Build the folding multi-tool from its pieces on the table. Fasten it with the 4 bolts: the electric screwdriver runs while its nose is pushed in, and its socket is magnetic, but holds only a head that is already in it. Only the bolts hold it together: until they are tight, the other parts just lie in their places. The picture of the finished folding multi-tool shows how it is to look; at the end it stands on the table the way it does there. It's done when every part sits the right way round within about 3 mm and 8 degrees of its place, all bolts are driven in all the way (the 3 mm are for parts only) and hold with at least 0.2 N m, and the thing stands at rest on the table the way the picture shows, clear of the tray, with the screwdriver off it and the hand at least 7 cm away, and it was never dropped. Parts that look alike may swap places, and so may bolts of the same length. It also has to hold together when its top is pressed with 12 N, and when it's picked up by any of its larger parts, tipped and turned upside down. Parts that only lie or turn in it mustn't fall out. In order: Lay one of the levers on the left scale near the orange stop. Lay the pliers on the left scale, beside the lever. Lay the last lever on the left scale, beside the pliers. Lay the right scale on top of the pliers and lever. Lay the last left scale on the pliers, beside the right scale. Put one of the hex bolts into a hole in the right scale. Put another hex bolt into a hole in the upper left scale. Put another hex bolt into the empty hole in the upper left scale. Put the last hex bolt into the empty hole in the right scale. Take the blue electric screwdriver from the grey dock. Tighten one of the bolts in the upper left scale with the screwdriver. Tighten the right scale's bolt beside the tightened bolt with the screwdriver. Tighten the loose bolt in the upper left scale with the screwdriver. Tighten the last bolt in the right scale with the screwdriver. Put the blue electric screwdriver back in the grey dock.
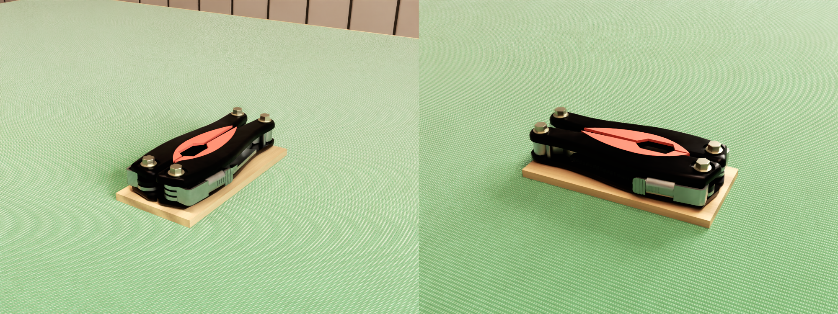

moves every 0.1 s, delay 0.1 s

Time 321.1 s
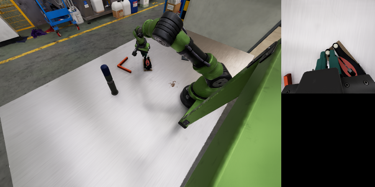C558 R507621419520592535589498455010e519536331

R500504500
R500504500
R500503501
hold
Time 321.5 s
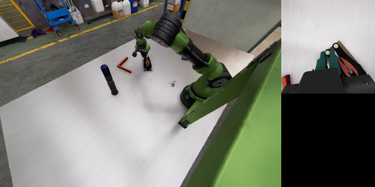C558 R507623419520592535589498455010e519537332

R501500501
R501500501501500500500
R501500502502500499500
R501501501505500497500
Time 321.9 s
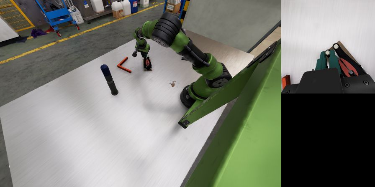C558 R507623419520591536589498455010e518537332

R501502500508500495500
R500502499509500496500
R500502499506500497500
hold
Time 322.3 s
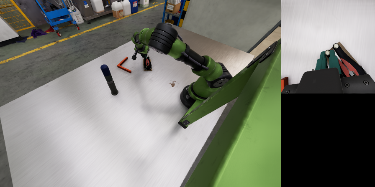C558 R507623419525585546589498455010e515541325

R500503500
R500503500500500500500
hold
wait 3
R500500500496500502500
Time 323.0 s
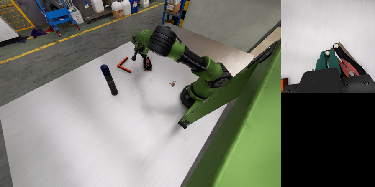C558 R507623419525585546589498455010e515542325

R500497500493500504500
R500494500492500504500
R499493500492500504500
R499496500495500503500
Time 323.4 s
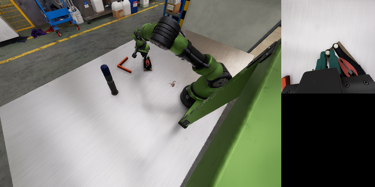C558 R507621419521591536589498455010e519537331

hold
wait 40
R501501500
R502503500
R502504500
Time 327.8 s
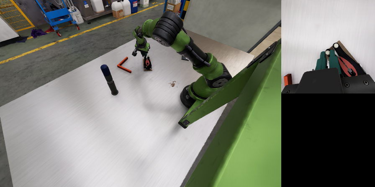C558 R507621419519592535589498455010e519536332

R502504500
R501504500
hold
hold
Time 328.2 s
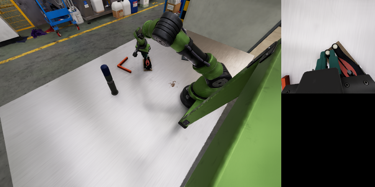C558 R508623419520591535589498455010e519536332

R500502501
R501502501500500500500
R500502501502500499500
R500502501505501497500
R499503499508500496500
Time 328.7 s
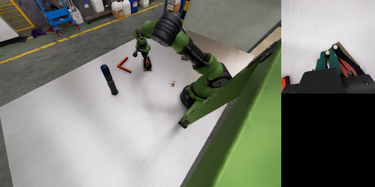C558 R508623419521590537589498455010e518538330

R499504498508500496500
R499504498505500497500
hold
R500505499500500500500
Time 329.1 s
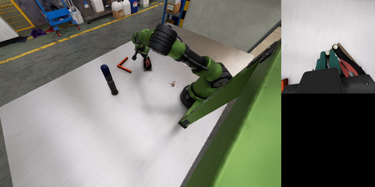C558 R508623419526585546589498454010e515542325

hold
hold
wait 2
R500504499498500501500
R500501499495500502500
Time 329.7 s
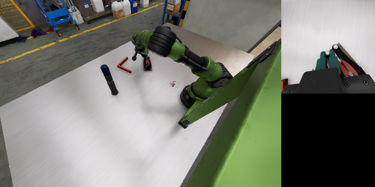C558 R508623419526584547589498454010e515542325

R500498499492500504500
R499495499491500505500
R498493500492500504500
R498495501
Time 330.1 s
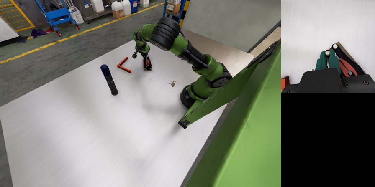C558 R508622419521590537589498454010e519536331

hold
hold
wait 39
R499501500
R498503500
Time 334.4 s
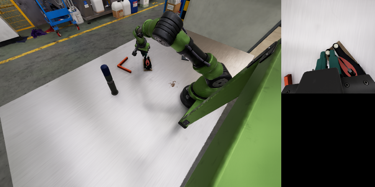C558 R507621419520591535589498455010e519536332

R498504500
R499504500
R500504500
R500503501
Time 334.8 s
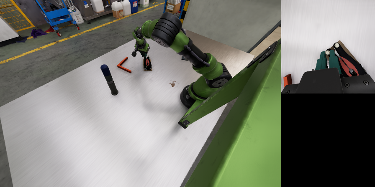C558 R507622419520591535589498455010e518537332

R501501502
hold
R502501501
R501501501502500499500
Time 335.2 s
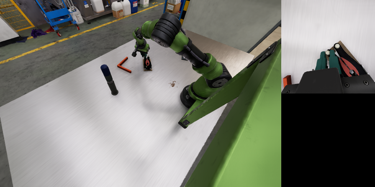C558 R507623419520591535589498455010e519537332

R501502501505500498500
R500503499508500496500
R499503498508500496500
R499504498505500497500
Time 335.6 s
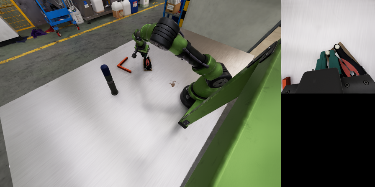C558 R507623420524587543589498455010e516541327

hold
R500504499500500500500
hold
hold
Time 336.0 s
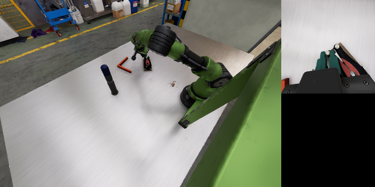C558 R507623419525585547589498454010e515542325

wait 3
R500501499496500502500
R500498499492500504500
R501495499491500504500
R501493499492500504500
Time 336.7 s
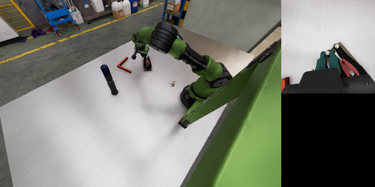C558 R507622419522589540589498454010e518538330

Re504494506
hold
R500500500500500500500
hold
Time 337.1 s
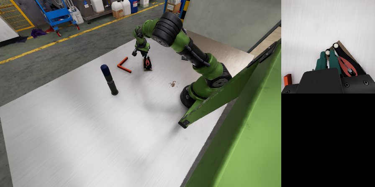C558 R507621419520591535589498455010e519536331

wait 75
R500496500
R500493500
R500494501499506501500
R500497501498513503500
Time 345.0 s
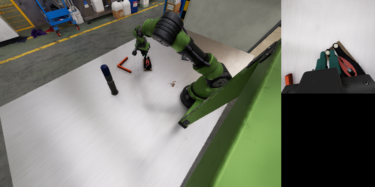C558 R507619419520591535589498455010e519536331

R500499501497520504500
R500500500496525505500
R500500501496529505500
R499499502497530504500
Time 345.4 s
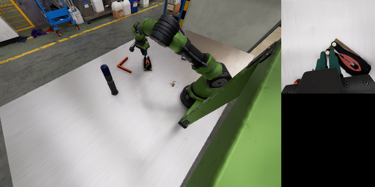C558 R507619419524594523569501428010e517540337

R499500502497531502500
R499501502498532501500
R499501502498532500500
R500501502498531499500
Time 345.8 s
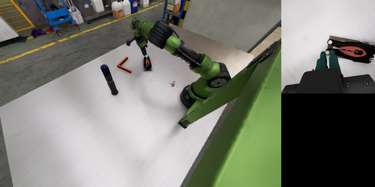C558 R507619420528596508529499404010e516548345

R500502502498531497500
R499502501499531496500
R499503501500529495500
R500503501500526495500
